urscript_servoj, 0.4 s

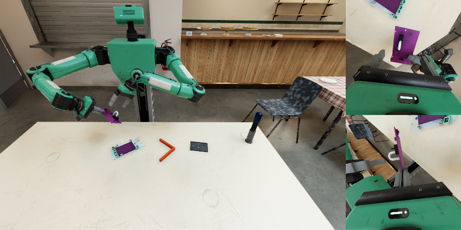R joints 81 42 -88 91 -46 84 12, 525 -124 1004, -54 55 -64, 29 -59 -76, 2. L joints 65 30 -65 123 63 -74 -39, 499 -34 1037, 27 -58 -77, 74 -39 55, 102. Torso joints 652. Base. Camera 1297 273 1510, -83 2 -56, 1 100 1
servoj([1.4161, 0.7400, -1.5325, 1.5948, -0.8051, 1.4608, 0.2127]) # right
rq_move(250) # right
servoj([1.1317, 0.5149, -1.1322, 2.1492, 1.1021, -1.2923, -0.6874]) # left
rq_move(19) # left
set_torso([0.652])
set_base([0.000, 0.000, 0.0000])

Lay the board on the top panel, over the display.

servoj([1.4096, 0.7296, -1.5280, 1.5853, -0.7903, 1.4633, 0.2148]) # right
rq_move(255) # right
servoj([1.0969, 0.4688, -1.1739, 2.0944, 1.0341, -1.2555, -0.6980]) # left
set_base([0.000, 0.000, 0.0001])
